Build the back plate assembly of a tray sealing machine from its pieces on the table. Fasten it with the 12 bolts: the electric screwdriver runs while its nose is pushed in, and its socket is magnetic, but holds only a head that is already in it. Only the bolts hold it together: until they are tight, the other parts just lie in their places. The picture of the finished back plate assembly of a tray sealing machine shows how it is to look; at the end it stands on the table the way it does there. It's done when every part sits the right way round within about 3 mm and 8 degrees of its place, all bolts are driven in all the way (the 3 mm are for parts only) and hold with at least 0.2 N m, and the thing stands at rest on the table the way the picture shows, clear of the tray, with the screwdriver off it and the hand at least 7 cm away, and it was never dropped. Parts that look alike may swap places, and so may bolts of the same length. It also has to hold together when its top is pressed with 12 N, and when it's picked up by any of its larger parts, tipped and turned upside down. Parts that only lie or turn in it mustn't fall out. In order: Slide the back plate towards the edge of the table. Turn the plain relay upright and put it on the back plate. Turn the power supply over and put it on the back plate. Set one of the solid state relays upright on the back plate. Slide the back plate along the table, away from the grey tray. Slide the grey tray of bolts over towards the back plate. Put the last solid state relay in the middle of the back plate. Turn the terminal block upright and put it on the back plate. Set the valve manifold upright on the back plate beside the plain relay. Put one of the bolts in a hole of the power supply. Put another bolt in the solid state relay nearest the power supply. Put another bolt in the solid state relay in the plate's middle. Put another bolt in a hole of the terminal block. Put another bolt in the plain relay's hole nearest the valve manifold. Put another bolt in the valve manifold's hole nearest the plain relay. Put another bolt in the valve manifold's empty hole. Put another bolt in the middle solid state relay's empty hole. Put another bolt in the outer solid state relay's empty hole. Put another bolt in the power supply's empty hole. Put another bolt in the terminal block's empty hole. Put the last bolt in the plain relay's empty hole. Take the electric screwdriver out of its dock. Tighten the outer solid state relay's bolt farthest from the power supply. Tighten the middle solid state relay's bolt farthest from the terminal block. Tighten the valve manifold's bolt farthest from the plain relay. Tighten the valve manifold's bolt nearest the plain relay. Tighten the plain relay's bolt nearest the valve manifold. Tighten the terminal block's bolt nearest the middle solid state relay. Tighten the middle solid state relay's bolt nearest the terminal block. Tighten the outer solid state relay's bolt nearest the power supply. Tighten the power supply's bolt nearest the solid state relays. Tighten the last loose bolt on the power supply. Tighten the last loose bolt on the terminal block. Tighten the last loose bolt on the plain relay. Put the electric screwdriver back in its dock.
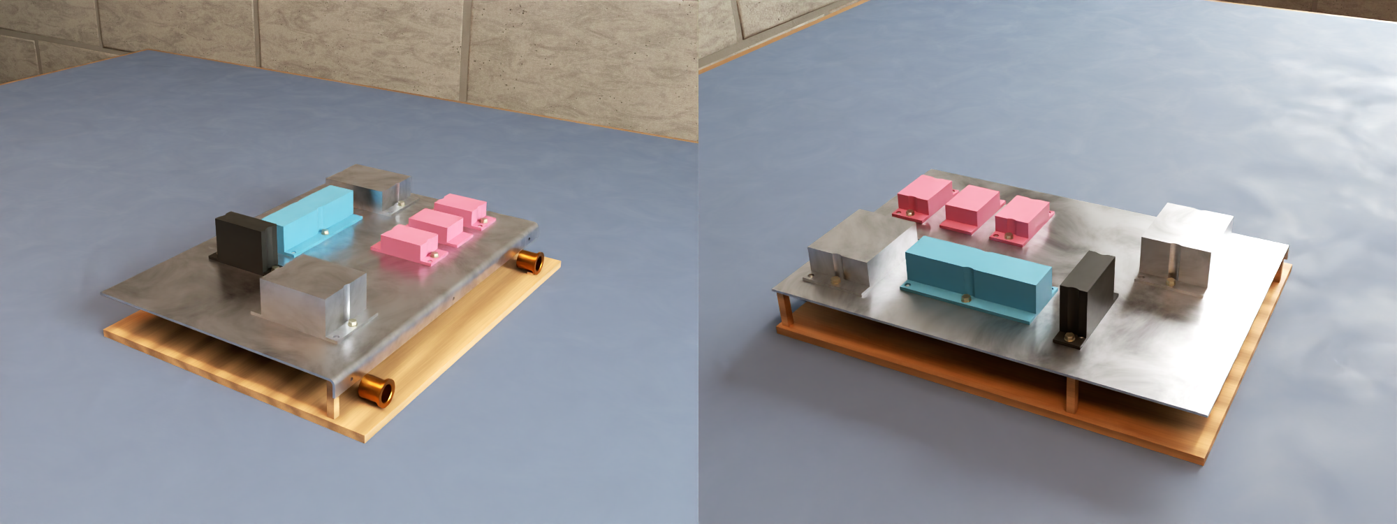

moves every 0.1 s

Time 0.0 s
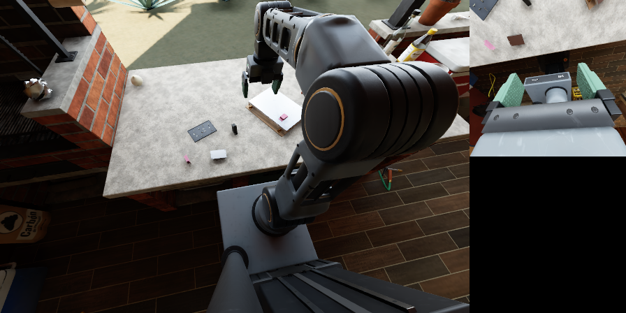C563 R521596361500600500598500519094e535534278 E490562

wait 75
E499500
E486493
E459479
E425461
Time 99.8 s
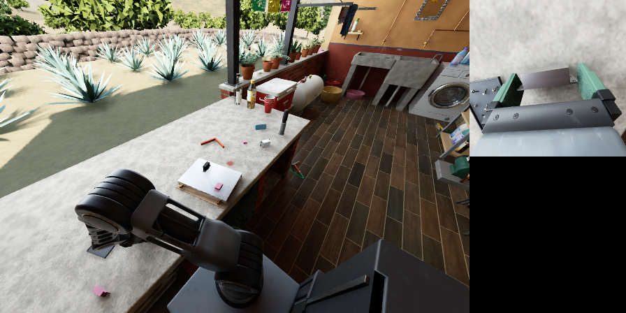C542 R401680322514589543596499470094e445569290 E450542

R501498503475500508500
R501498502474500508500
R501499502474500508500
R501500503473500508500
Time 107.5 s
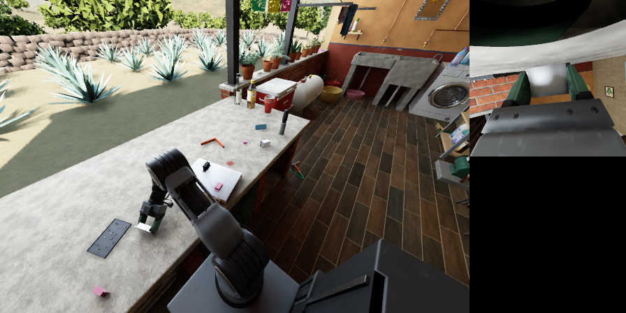C542 R402680324476558422596500471062e452585327 E450542

R500500500500500500490
R500500500500500500490
R500498500501500499490
R500497500503500499500
R500495501507500498500
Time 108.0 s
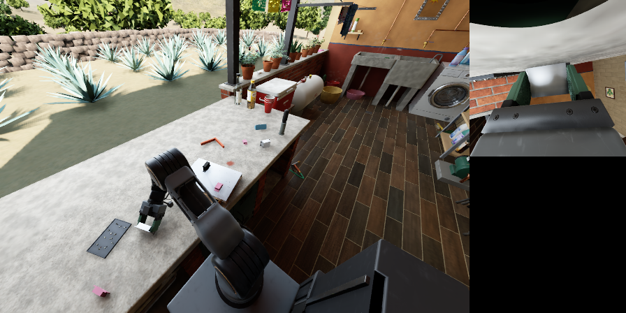C542 R402680324476560423596500470062e453584326 E450542

R501494501512500496500
R500494501517500494500
R500496500522500493500
R501497501524500492500
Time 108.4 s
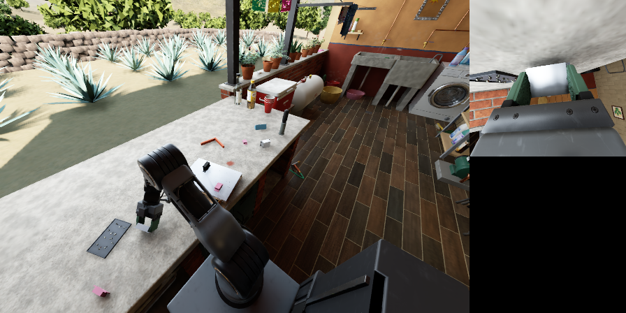C542 R402678325482579441595500470062e454574319 E450542

R501497501525500492500
R501498501526500492500
R501498500526500492500
R500497500525500492500
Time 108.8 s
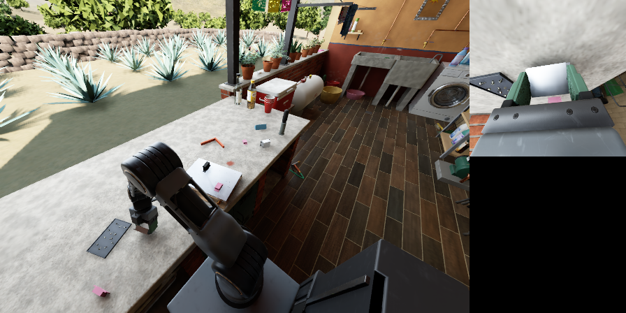C542 R402677325493597476595500470062e455566308 E450542

R500497500525500491500
R500498500526500491500
R500498500526500492500
R500498500526500492500
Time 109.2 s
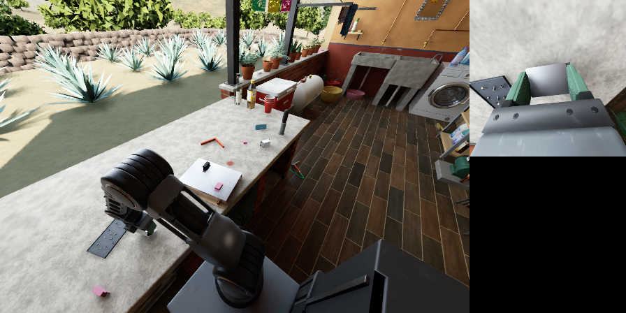C542 R402676325505599514595500470062e453563298 E450542

R501498500525500491500
R500499499524500492500
R500501499522500493500
R500505500517500495500
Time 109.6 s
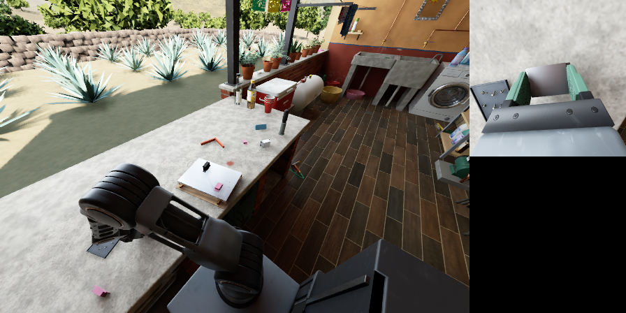C542 R402676325515587547596500470062e447567291 E450542

R500508500511500496500
R500509500506500498500
R501509500
R501507500
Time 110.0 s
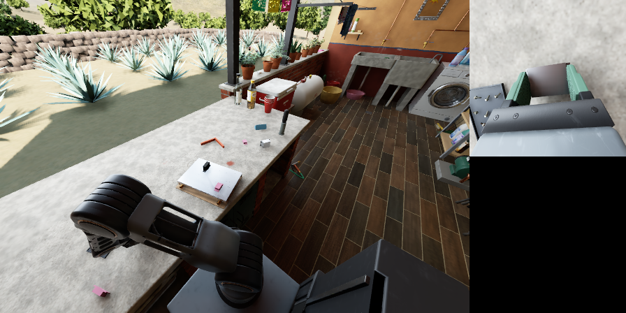C542 R402680325518581556596500470062e443571289 E450542

R501504500
R500502500
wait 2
R500500500
hold
R500500500500500499532
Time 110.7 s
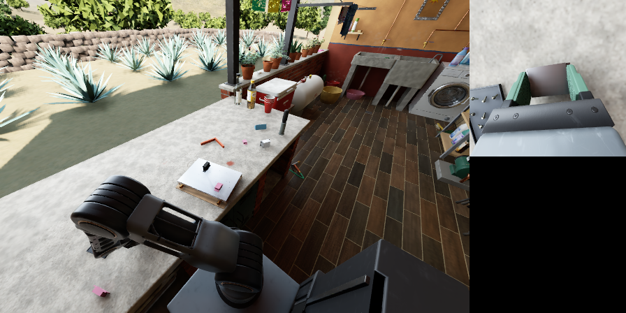C542 R402681325517581556596500470062e442572289 E450542

hold
hold
hold
hold
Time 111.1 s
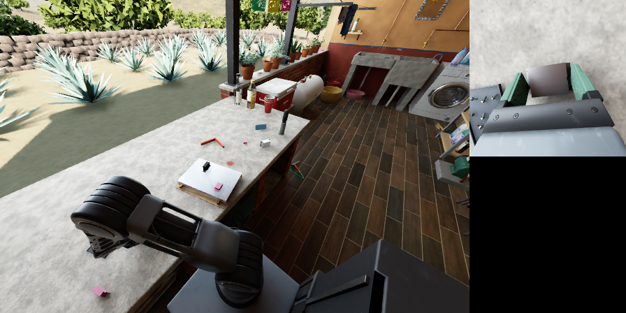C542 R402681325518581556596499470080e442572289 E450542

hold
hold
hold
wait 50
R500499500499501501500
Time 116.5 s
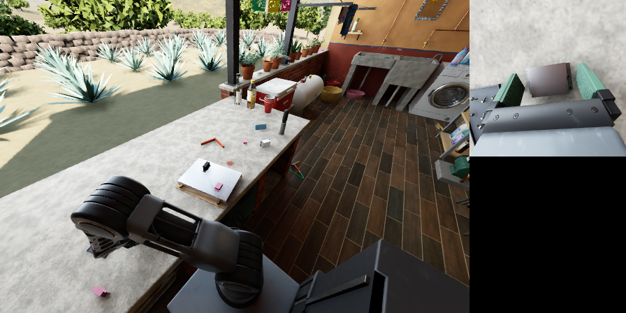C542 R402681325518581556595499470094e442572289 E450542

R500499500497501502481
R500498500492500503500
R501499500486500504500
R501501500480500506500
